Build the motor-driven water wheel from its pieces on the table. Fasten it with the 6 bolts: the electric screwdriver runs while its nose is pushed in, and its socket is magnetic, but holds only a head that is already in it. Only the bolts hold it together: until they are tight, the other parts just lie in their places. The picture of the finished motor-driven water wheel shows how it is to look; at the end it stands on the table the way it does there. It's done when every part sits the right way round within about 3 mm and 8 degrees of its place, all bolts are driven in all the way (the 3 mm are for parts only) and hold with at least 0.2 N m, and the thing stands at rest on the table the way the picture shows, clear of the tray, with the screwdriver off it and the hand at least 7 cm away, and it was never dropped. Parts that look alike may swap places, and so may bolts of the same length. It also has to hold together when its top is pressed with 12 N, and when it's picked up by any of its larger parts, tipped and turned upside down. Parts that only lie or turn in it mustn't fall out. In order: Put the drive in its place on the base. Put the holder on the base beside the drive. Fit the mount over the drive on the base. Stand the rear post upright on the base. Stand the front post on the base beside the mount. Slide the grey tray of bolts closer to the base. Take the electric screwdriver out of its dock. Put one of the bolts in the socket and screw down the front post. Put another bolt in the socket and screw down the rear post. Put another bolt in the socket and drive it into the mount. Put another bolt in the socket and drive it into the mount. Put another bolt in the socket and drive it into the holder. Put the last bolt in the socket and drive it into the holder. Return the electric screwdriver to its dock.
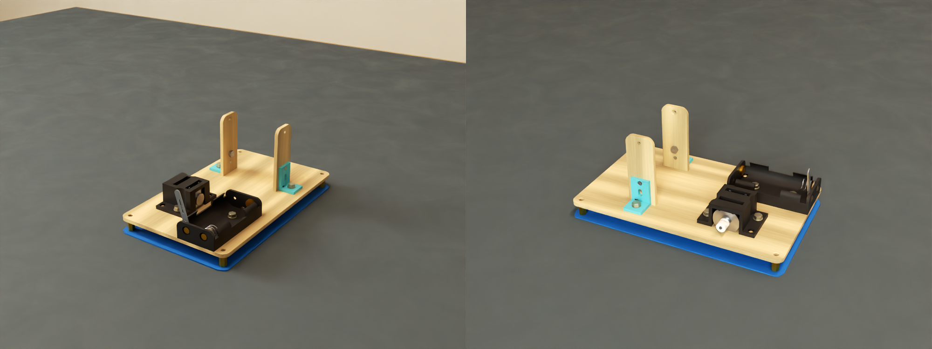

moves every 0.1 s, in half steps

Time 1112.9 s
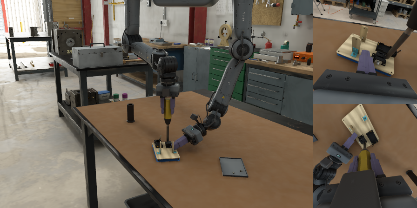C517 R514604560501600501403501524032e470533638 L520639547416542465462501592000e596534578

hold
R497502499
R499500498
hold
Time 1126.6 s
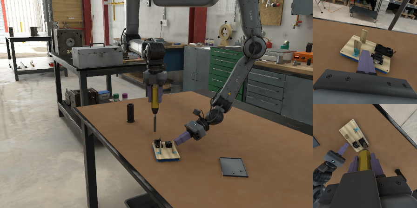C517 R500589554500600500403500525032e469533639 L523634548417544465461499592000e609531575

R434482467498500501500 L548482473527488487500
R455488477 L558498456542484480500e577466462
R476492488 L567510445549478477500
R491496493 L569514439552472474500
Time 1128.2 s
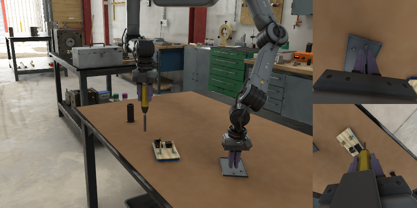C517 R489586548500600499403500525032e471533637 L577640504500600507400500501010e614519541

L497512499
hold
L500502500
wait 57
L500502500
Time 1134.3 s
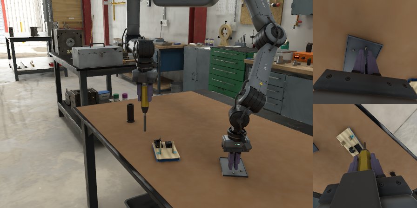C517 R489586548500600499403500525032e471533637 L577641504500600507400500502010e613519541

L500504500
L500508500
L500512500
L498514501
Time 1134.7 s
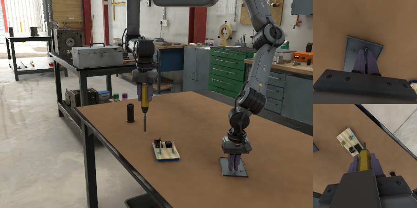C517 R489586548500600499403500525032e471533637 L577643504500600507400500501010e611520541

L497512499
L499508498
L502504499
hold
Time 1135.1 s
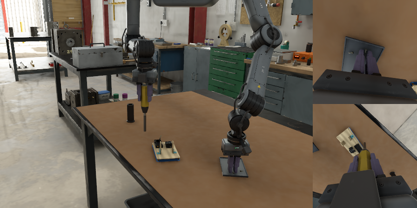C517 R489586548500600499403500525032e471533637 L577645504500600507400500502010e609520541

hold
L503502501500500500490
hold
hold
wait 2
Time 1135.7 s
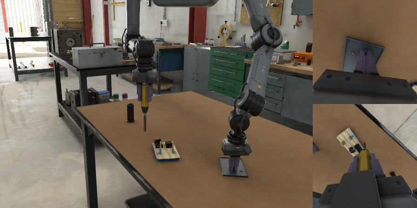C517 R489586548500600499403500525032e471533637 L577645504500600507400500501002e609520541

hold
hold
L498502501
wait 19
R500498500 L498500501
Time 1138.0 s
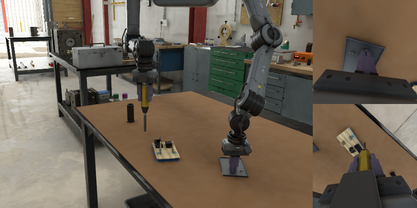C517 R489586548500600499403500525032e471533637 L577645504500600507400500501002e609520541

R506496500 L498494501
R513496499 L499484503
R523496500501500497500 L496472506499502503500
R532496500 L487470511497508510500
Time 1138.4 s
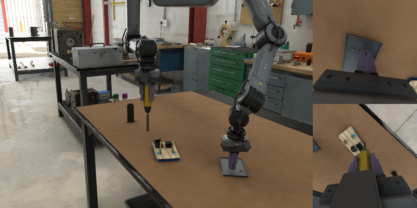C517 R493586548501600500403501525032e471533637 L576641505498600506400498503002e613519542

R539494502 L477478524493518520500
R539494502499500498500 L463488538486528531500
R542496503 L451496551481538539500
R544496503 L446500559474542544500
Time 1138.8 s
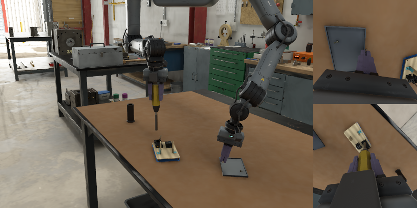C517 R503585549502600500403502525032e472534635 L567638514475597498407476528002e626517548

R543496501 L444500560470542544500
R541496501 L444498560465542543500
R541496501 L441496559461540543500
R542496503 L444492560458538542500
